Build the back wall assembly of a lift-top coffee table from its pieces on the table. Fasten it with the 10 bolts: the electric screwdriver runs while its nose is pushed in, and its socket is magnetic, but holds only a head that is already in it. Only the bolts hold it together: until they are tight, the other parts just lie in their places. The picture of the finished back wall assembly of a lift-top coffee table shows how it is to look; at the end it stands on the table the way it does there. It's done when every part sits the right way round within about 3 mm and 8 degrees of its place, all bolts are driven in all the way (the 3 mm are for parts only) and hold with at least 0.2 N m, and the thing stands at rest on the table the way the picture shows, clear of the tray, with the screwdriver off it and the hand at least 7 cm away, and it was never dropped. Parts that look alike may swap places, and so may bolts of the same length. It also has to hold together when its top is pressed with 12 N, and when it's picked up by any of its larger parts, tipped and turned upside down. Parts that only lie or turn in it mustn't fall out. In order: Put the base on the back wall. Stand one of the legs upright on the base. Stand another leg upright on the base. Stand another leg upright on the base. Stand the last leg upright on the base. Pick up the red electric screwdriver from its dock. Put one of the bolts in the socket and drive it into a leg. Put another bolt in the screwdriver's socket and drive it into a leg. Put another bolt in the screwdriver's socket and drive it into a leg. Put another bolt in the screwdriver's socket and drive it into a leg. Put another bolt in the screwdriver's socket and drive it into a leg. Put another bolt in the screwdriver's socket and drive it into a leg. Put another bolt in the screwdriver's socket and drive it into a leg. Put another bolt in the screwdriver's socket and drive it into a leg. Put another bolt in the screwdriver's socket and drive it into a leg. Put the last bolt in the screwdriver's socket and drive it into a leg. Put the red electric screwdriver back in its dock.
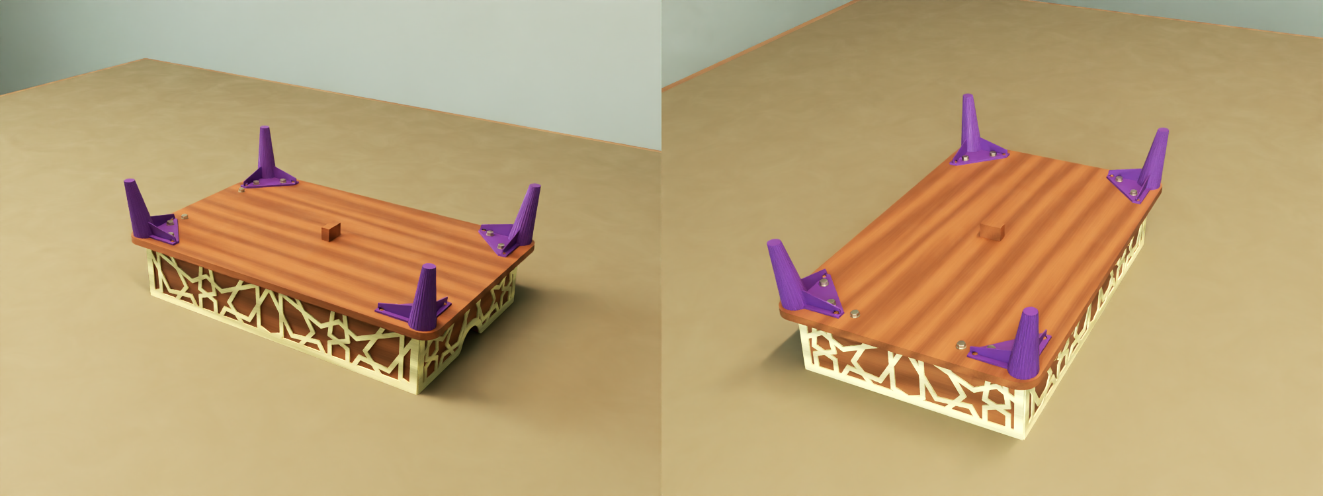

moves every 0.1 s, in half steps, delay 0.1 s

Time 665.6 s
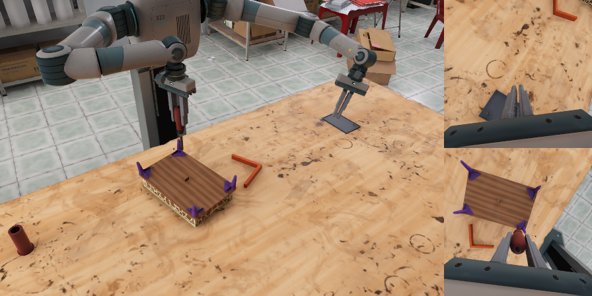C538 R462680515500600500419500559035e381612489 L626714578470593479407475525007e596641661

L609500559530470468500
L597514555527472468500
L578530543523474470500
L554544529520478475500
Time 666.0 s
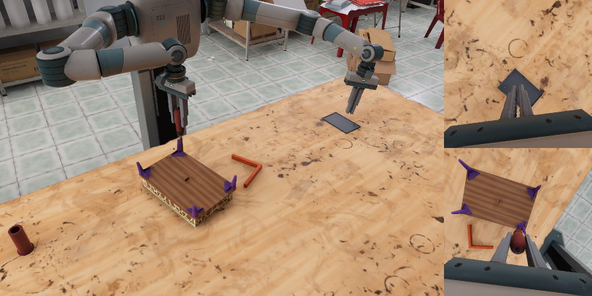C538 R462681515500600500419500559035e381613489 L643714587487599491401487507007e597638658

L531544516513484480500
L512530507508490486500
hold
hold
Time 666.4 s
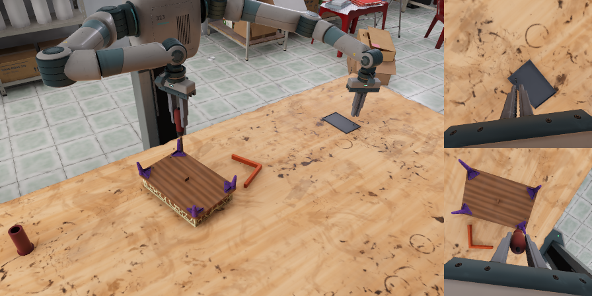C538 R462681515500600500419500559035e381613489 L650721590498600499400498496007e596640656

hold
hold
L497498500
hold
hold
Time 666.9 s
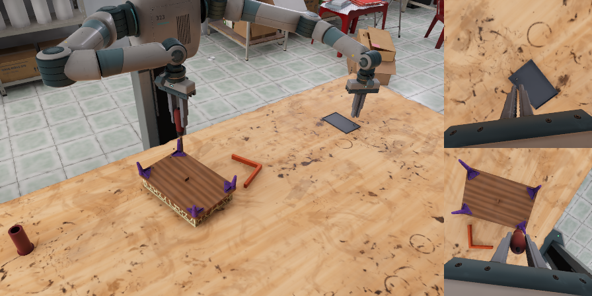C538 R462681515500600500419500559035e381613489 L650722591500600500400500495007e596640656

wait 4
R498498503
R496502505
R496506505
R495508504
R496506502
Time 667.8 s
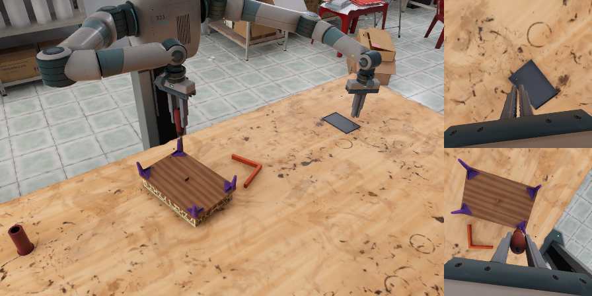C538 R462681515500600500419500559035e381613489 L650722590500600500400500495007e596640656

R496504502
R497502500
R497502500
R497504500
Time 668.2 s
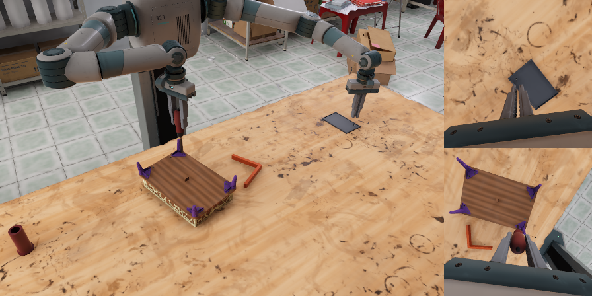C538 R462682516500600500419500559035e381614489 L650722590500600500400500495007e596640656

R497504500
R497504500
R497504500
R497504500
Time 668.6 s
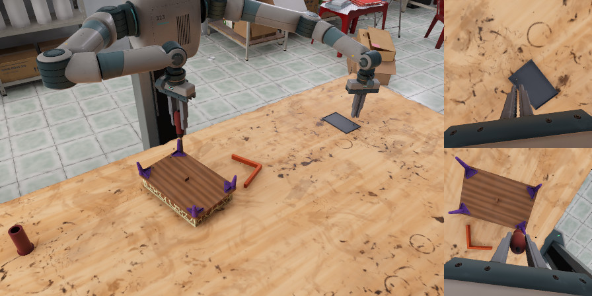C538 R462683516500600500419500559035e381615489 L650722590500600500400500495007e596640656

R497504500
R497504500
R497504500
R497498500
hold
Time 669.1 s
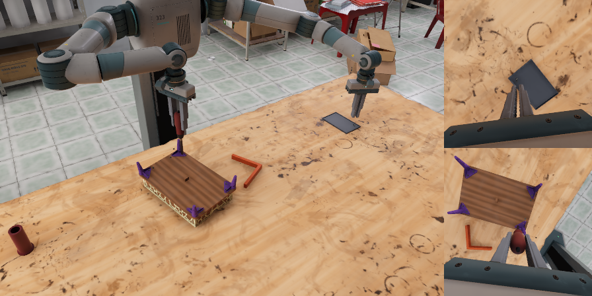C538 R462684516500600500419500559035e381615489 L650722591500600500400500495007e596640656

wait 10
R497500500
R497502500
hold
R497504500
R497506500
hold
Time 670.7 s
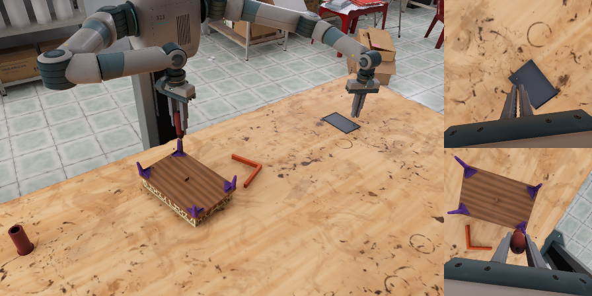C538 R462684515500600500419500559035e381615489 L650722591500600500400500495007e596640656

R497506500
R497506500
R497508500
hold
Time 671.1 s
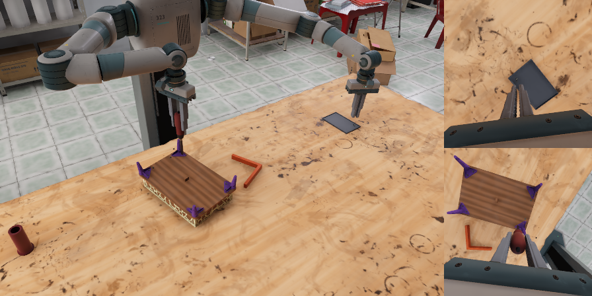C538 R462685515500600500419500559035e381616489 L650722591500600500400500495007e596640656

R496506499
hold
hold
hold
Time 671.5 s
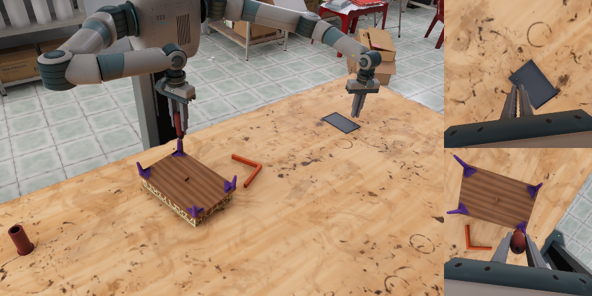C538 R462685516500600500419500559035e381616489 L650722591500600500400500495007e596640656

hold
hold
hold
hold
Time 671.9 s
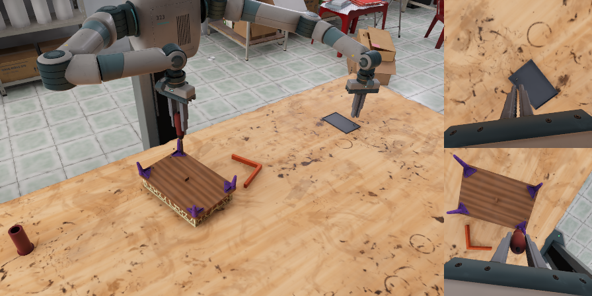C538 R462685515500600500419500559035e381616489 L650722591500600500400500495007e596640656

hold
hold
R496504499
hold
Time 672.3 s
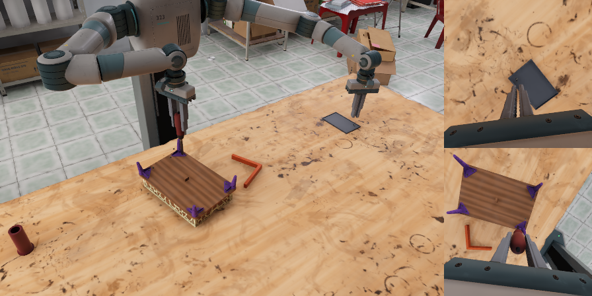C538 R462685515500600500419500559035e381616489 L650722591500600500400500495007e596640656

hold
hold
hold
hold
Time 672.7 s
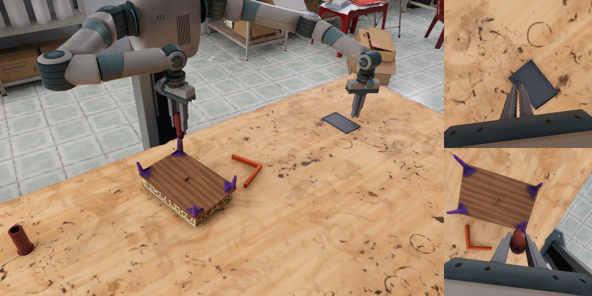C538 R462685515500600500419500559035e380616489 L650722591500600500400500495007e596640656

R496504499e506514499
hold
R496506499
hold
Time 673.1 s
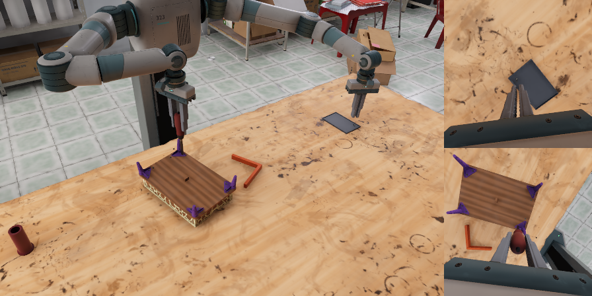C538 R462685515500600500419500559035e381617489 L650722591500600500400500495007e596640656

hold
hold
hold
R496506499
